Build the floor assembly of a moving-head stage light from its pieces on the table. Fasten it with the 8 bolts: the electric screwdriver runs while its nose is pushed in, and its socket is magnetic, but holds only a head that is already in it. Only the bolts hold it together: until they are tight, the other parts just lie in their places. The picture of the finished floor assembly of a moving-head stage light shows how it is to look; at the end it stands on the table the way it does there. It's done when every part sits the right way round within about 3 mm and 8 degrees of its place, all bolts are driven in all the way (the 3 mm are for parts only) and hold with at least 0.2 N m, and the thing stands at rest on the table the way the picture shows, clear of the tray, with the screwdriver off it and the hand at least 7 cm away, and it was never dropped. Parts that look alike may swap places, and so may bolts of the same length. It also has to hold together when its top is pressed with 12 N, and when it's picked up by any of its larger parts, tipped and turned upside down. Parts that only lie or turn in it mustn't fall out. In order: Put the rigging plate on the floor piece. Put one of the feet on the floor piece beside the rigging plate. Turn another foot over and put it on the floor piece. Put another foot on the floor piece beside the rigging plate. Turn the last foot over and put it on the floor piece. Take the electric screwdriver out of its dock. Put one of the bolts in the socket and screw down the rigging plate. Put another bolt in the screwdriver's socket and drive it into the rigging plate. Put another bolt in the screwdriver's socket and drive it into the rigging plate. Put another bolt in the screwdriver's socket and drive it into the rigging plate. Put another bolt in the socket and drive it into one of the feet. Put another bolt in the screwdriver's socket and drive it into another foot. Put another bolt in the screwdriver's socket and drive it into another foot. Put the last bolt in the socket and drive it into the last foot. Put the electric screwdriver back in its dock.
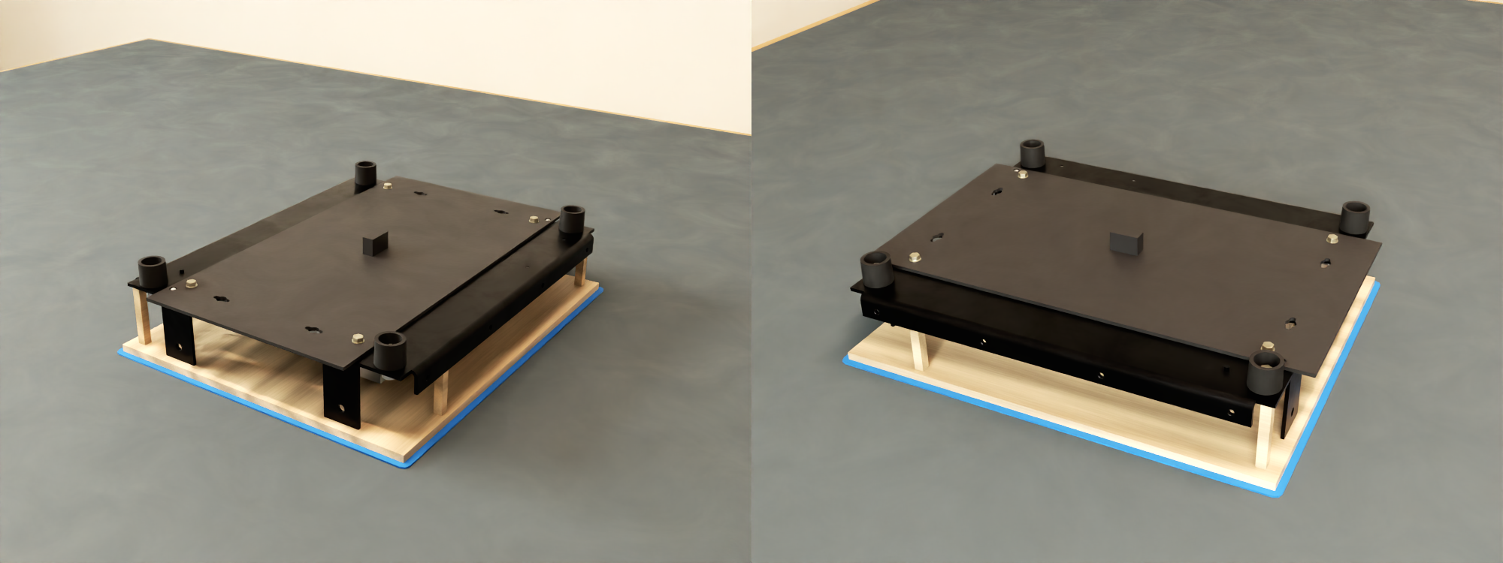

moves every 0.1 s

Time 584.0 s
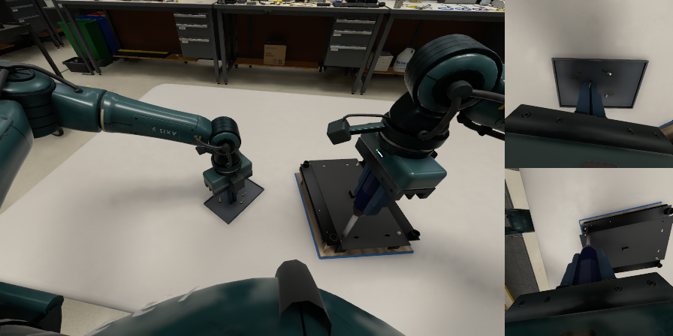C545 R549574308500600500491500600029e617537281 L486616340500600501578499562002e419533322 E510545

R500505501
hold
hold
hold
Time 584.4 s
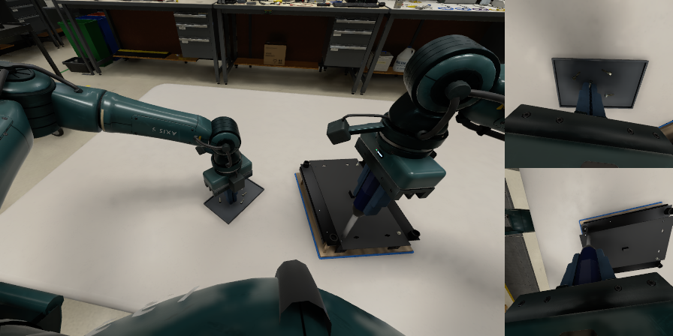C545 R549574309500600499491501600029e617537281 L486616340500600501578499562002e419533322 E510545

R500505500
hold
hold
hold
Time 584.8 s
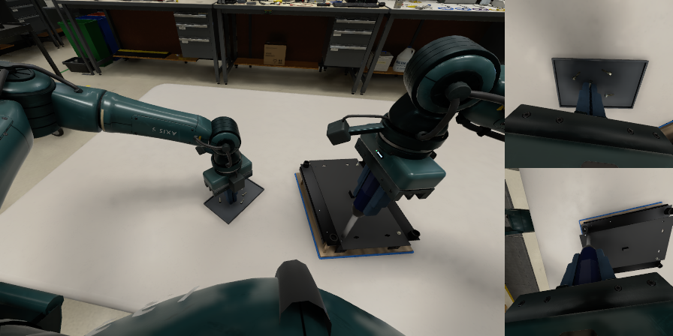C545 R549574308500600499491500600029e617537281 L486616340500600501578499562002e419533322 E510545

hold
hold
R500505500
hold
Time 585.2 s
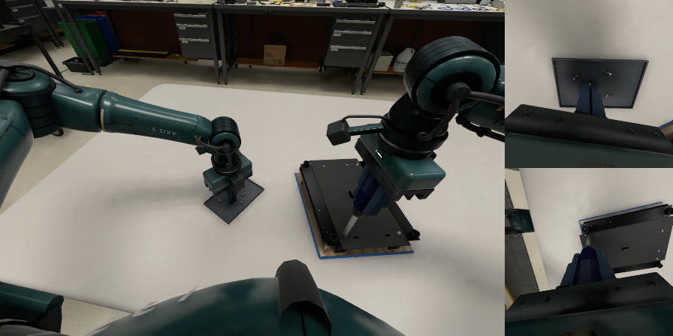C545 R549574308500600500491500600029e617537281 L486616340500600501578499562002e419533322 E510545

hold
hold
R500505501
hold
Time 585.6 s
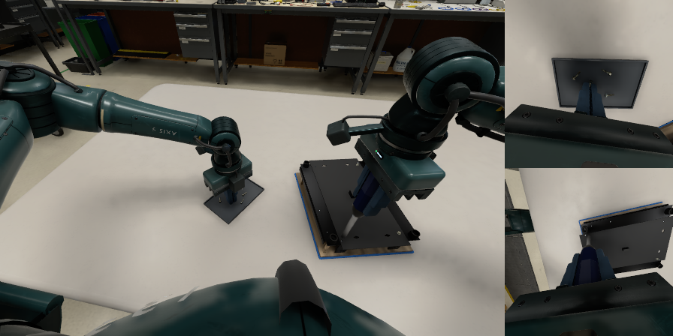C545 R549574309500600499491501600029e617538280 L486616340500600501578499562002e419533322 E510545

hold
R500505500
hold
hold
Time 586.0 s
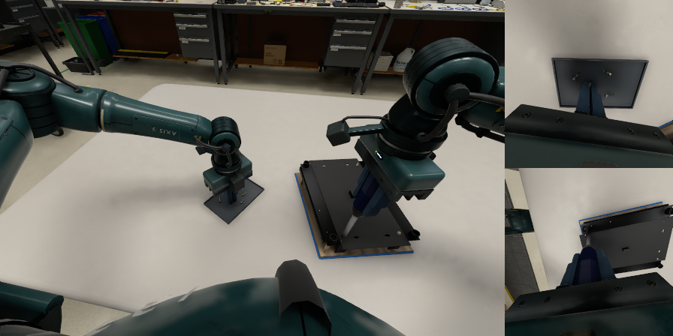C545 R549574308500600499491500600029e617538280 L486616340500600501578499562002e419533322 E510545

hold
hold
hold
R500505500
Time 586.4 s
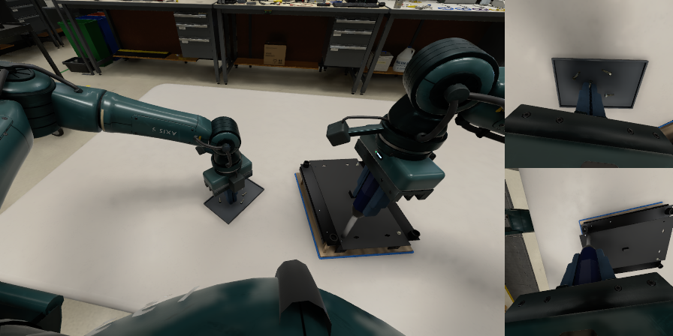C545 R549574308500600499491500600029e617538280 L486616340500600501578499562002e419533322 E510545

hold
hold
R500505501500501500500
hold
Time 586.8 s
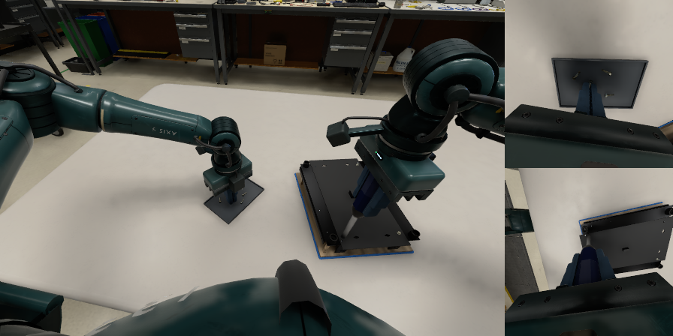C545 R549575308500600500491500600029e617538280 L486616340500600501578499562002e419533322 E510545

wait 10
R500504501 L500501500
R500499501 L500496500
R500491500e501489499 L500488500e502487501
R500486500e502483498 L501483500
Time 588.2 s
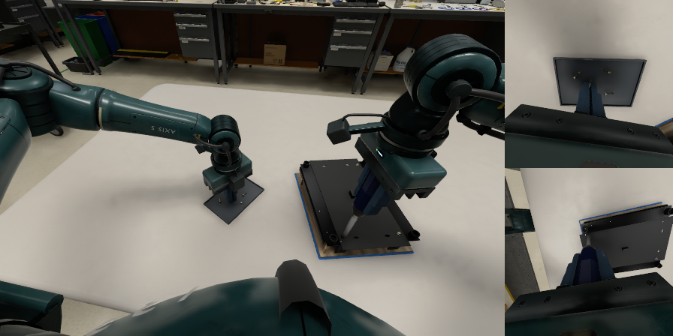C545 R549573308500600499491501600029e617536280 L486614340500600501578499562002e418531321 E510545

R501486500 L501486500
R500493500 L500494500
hold
hold
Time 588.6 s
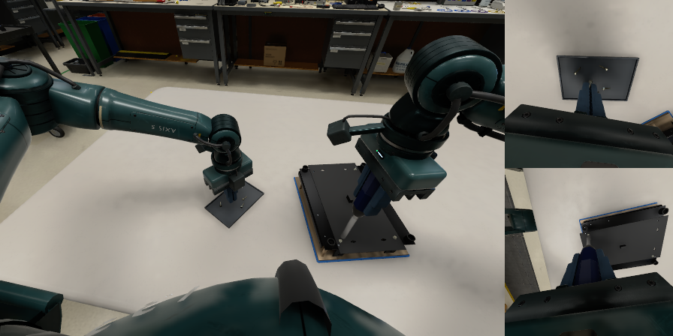C545 R547575304500600500492500600029e614538275 L485616336500600501579499561002e417532318 E510545

hold
hold
R500500500
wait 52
L500499500500501500500
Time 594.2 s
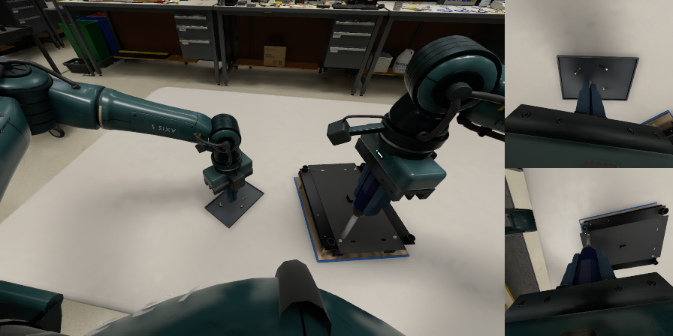C545 R547575304500600500492500600029e614538275 L485616336500600501579499561002e417532318 E510545

L501495499500503498500
L504492498500508495500
L510494498500516490500
L514497497500523486500
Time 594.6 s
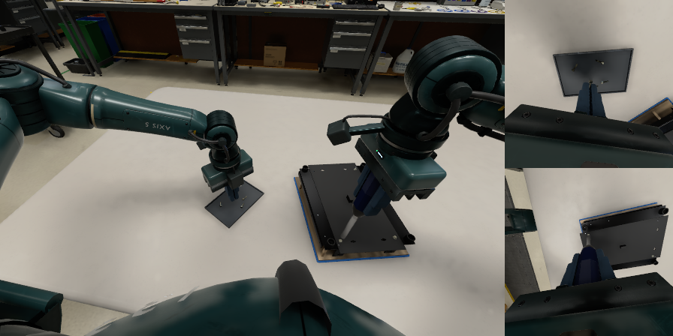C545 R547575304500600500492500600029e614538275 L487613335508600500586492550002e414533317 E510545

L516499497501525485500
L518499496503526484500
L518498496505526483500
L517497496507525482500
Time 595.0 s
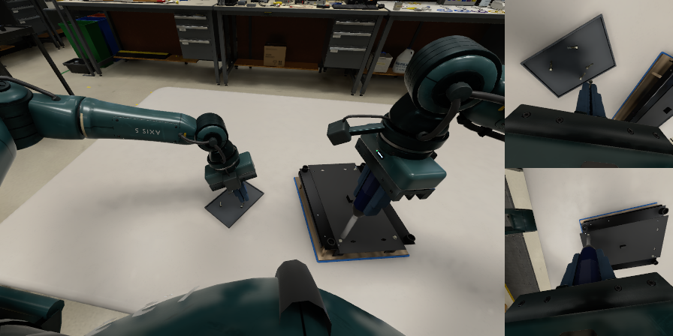C545 R547575304500600500492500600029e614538275 L495612333532595496594469512002e408538315 E510545

L516496495509524482500
L516495495510524483500
L517494496511524483500
L516493496513523482500
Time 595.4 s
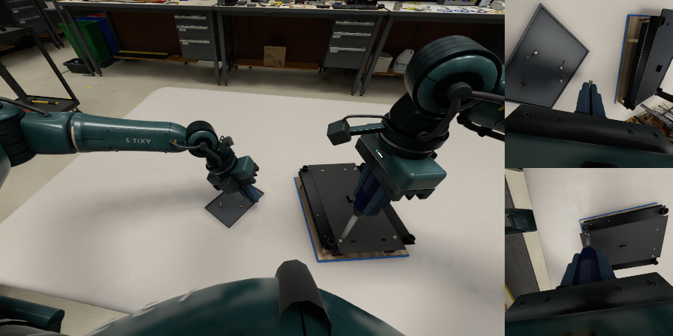C545 R547575304500600500492500600029e614538275 L502610331554584494580447473002e404544312 E510545

L515492496514521481500
R499496500500501500500 L513491495515520482500
R498490502500505500500e498487501 L512490495517519482500
R493484505500511500500e494479505 L511489495518518481500e492517490
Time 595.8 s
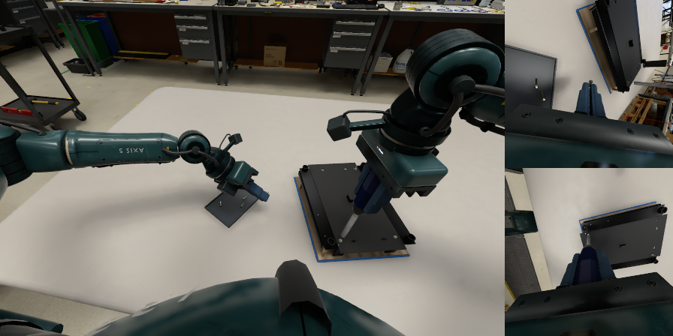C545 R547573304500600500495500600029e614535275 L508606329573568492550439438002e399552308 E510545

R483479509500518500500e487474512 L509488496519517481500
R477477513500523500500e481470516 L507488497520516481500
R476479514500527500500 L507490496521515482500
R477480515501529500500 L507487496522513481500
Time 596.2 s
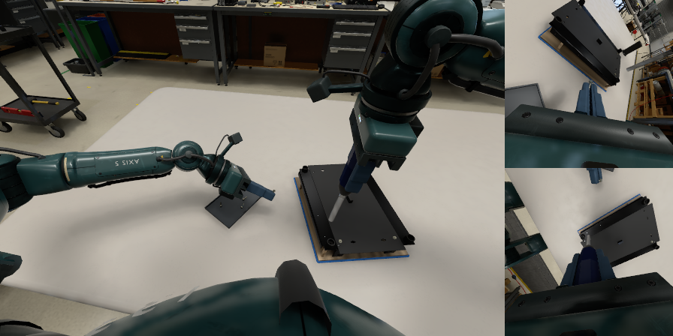C545 R538564309500600500529500596029e606525281 L512601327587548489515452413002e396562302 E510545

R478485514500529500500 L506487496523511481500
R478488515500528500500 L504488496523509481500
R477489515501528500500e477485511 L503491495522508482500
R475489514501528500500 L501494496520506484500
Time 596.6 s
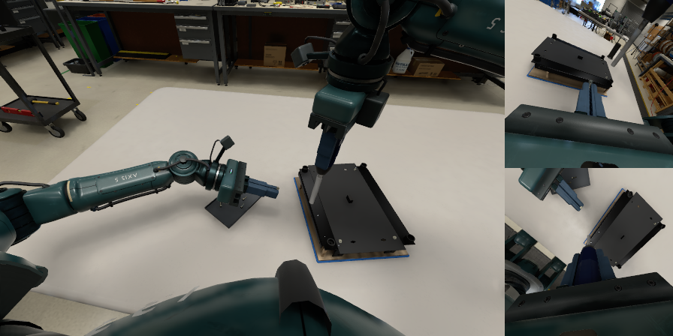C545 R530559315500600500563500578029e596519287 L514596326595528489494479402002e396575295 E510545

R473489515500529500500 L500498497515504488500
R472490517500528501500 L499501499509502493500
R472493517501524500500 L499501500504501497500
R478498514501518500500
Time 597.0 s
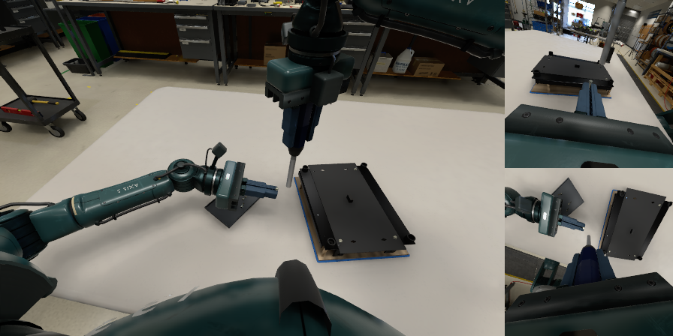C545 R517554323500600500591500541029e583513292 L514595325598515488488500401002e397581290 E510545

R488506508500509500500
R497510502 L500500500500500500500
R500506500500500501500
hold
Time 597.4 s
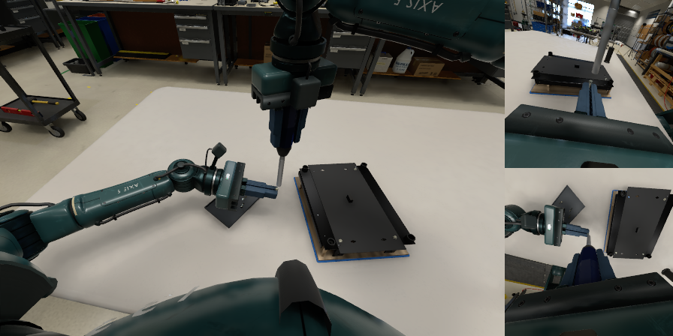C545 R514557325500600500594500533029e580514294 L513595325598515488487500401002e397581290 E510545

hold
hold
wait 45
R500501500
R499503501
